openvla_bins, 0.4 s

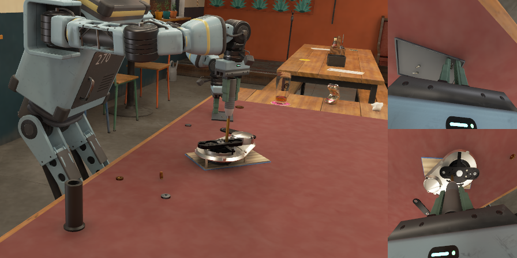R 116 -102 1457, -6 95 30, -75 15 -64, 31. L 100 -86 2101, -5 96 29, -6 -29 95, 11. Base. Camera 532, 6 -96 -29

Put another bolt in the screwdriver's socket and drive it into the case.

128 128 128 128 128 128 1 128 128 128 128 128 128 0 128 128 128
